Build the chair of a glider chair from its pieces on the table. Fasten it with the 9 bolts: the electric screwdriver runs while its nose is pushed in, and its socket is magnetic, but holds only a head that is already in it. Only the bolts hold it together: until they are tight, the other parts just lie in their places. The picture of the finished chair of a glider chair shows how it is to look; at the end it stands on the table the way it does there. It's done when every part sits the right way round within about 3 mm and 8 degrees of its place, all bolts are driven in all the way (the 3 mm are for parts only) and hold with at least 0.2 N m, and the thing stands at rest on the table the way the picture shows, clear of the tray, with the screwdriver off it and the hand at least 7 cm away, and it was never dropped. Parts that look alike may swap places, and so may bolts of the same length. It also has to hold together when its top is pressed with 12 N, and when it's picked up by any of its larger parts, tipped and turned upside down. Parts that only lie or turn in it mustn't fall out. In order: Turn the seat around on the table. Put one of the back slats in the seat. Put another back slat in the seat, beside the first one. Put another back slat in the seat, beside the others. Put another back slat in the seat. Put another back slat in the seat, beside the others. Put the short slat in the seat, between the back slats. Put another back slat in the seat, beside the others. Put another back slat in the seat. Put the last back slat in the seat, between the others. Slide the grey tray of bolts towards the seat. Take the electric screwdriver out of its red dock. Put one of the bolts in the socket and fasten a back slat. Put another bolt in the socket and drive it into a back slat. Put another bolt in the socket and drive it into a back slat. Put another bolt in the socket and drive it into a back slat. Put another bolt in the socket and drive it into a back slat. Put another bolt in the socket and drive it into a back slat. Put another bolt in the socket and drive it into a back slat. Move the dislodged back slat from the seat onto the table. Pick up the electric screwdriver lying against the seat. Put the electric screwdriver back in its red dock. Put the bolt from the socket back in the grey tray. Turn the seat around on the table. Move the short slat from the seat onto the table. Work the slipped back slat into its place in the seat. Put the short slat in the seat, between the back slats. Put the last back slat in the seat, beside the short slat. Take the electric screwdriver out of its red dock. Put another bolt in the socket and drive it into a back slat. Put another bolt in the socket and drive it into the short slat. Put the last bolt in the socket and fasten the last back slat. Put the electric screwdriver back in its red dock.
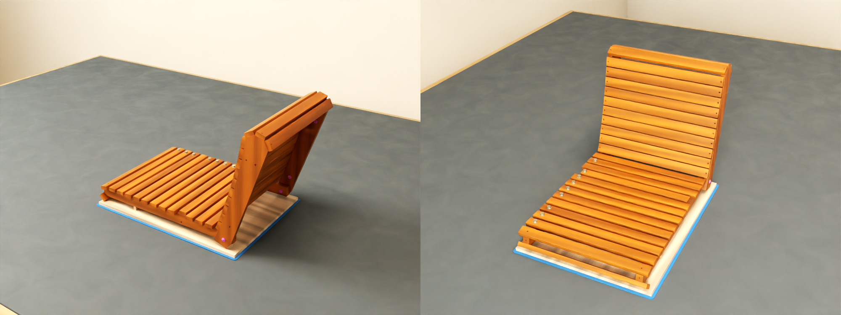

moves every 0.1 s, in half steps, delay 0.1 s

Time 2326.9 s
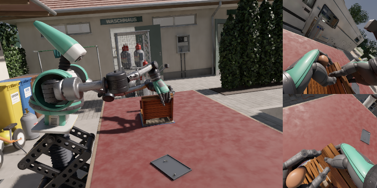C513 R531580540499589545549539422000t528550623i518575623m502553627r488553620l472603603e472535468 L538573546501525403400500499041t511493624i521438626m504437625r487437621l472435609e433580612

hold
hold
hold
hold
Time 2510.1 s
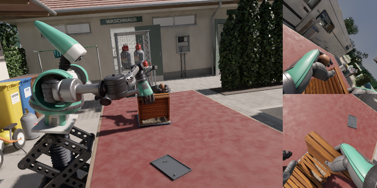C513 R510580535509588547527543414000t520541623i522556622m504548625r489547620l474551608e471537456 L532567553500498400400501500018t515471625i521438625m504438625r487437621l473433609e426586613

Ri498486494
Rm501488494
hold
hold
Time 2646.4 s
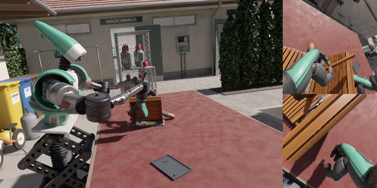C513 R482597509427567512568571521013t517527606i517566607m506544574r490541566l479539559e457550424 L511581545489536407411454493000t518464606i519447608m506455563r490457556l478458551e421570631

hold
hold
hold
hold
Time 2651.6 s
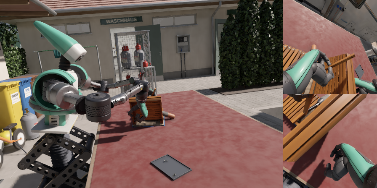C513 R482597509427567512568571521013t517527606i517566607m506544574r490541566l479539559e457550424 L511581546498540408410459484000t518464606i519447608m506455562r490457556l478458551e419568633

hold
hold
hold
hold
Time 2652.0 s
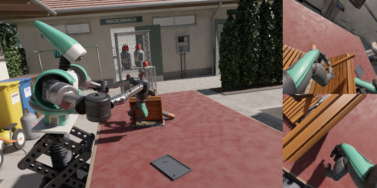C513 R482597509427567512568571521013t517527606i517566607m506544574r490541566l479539559e457550424 L511581546498540408410459484000t518464606i519447608m506455563r490457556l478458551e419568633

hold
hold
hold
hold
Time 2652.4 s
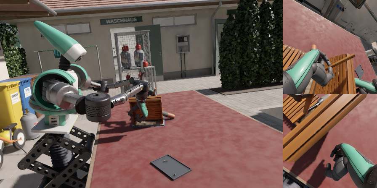C513 R482597509427567512568571521013t517527606i517566607m506544574r490541566l479539559e457550424 L511581546498540408410459484000t518464606i519447608m506455563r490457556l478458551e419568633

hold
hold
hold
hold
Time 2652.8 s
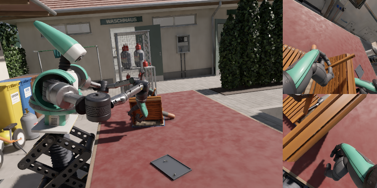C513 R482597509427567512568571521013t517527606i517566607m506544574r490541566l479539559e457550424 L511581546498540408410459484000t518464606i519447608m506455563r490457556l478458551e419568633

hold
hold
hold
hold
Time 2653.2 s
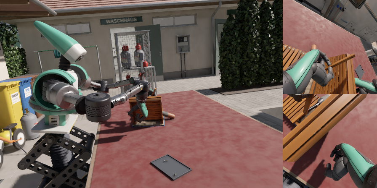C513 R482597509427567512568571521013t517527606i517566607m506544574r490541566l479539559e457550424 L511581546498540408410459484000t518464606i519447608m506455563r490457556l478458551e419568633

hold
hold
hold
hold
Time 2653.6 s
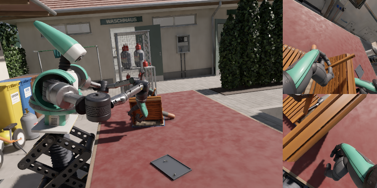C513 R482597509427567512568571521013t517527606i517566607m506544574r490541566l479539559e457550424 L511581546498540408410459484000t518464606i519447608m506455562r490457556l478458551e419568633

hold
hold
hold
hold
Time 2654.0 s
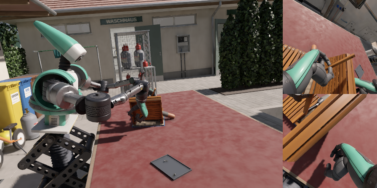C513 R482597509427567512568571521013t517527606i517566607m506544574r490541566l479539559e457550424 L511581546498540408410459484000t518464606i519447608m506455563r490457556l478458551e419568633

hold
hold
hold
hold
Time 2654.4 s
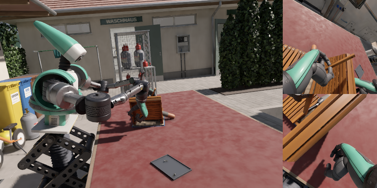C513 R482597509427567512568571521013t517527606i517566607m506544574r490541566l479539559e457550424 L511581546498540408410459484000t518464606i519447608m506455563r490457556l478458551e419568633

hold
hold
hold
hold
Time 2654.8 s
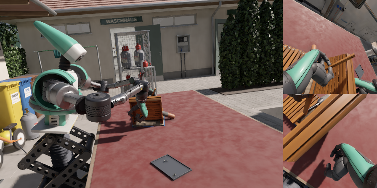C513 R482597509427567512568571521013t517527606i517566607m506544574r490541566l479539559e457550424 L511581546498540408410459484000t518464606i519447608m506455563r490457556l478458551e419568633

hold
hold
hold
hold
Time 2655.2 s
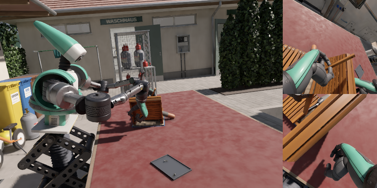C513 R482597509427567512568571521013t517527606i517566607m506544574r490541566l479539559e457550424 L511581546498540408410459484000t518464606i519447608m506455563r490457556l478458551e419568633

hold
hold
hold
hold
